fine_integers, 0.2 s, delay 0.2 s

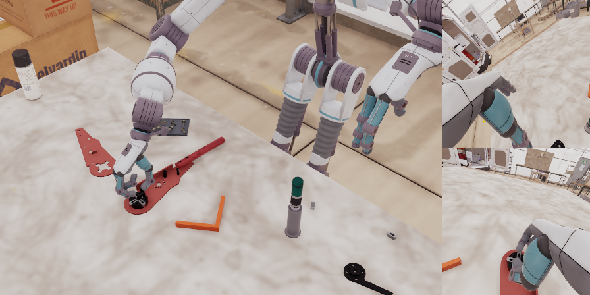R 754 -81 811, 3 34 -94, 98 -18 -4, 8, tips 24 38 133, 26 79 135, 9 54 93. L 556 551 1314, 0 0 -100, -100 0 0, 119, tips 21 13 152, 30 -130 154, 6 -130 154. Base. Camera 1337 900 1970, -52 -54 -66, -70 71 -3
75388,-8078,81143,-22157,-18281,-3518,804,2405,3806,13329,2603,7909,13529,886,5391,9316,55581,55090,131376,-22176,22229,12,11900,2138,1350,15194,2988,-12957,15361,575,-13009,15449,0,0,0

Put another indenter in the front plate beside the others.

71632,-4062,83770,-20546,-20334,-3028,1237,2401,3517,13327,2603,8060,13529,886,5395,9332,55560,55121,131376,-22179,22224,12,11900,2138,1349,15195,2988,-12957,15361,575,-13008,15449,0,-12,0
